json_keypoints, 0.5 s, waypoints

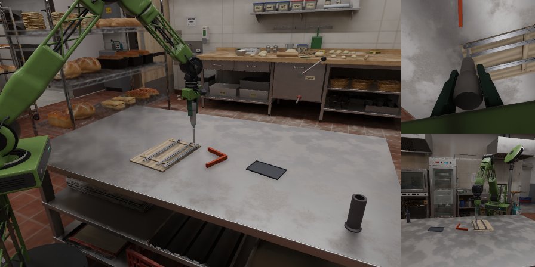R 862 72 184, 0 0 -100, -81 -58 0, 34. Base. Camera 444 -1136 601, 33 87 -38, 93 -36 -3
{"arm": {"points": [861.6, 72.5, 303.9, 883.9, 88.1, 183.9, 839.7, 56.2, 183.9]}, "base": [0.0, 0.0, 0.000]}

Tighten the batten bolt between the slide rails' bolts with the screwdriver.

{"arm": {"points": [861.8, 72.5, 295.4, 874.2, 80.9, 175.4, 849.9, 63.4, 175.4]}}
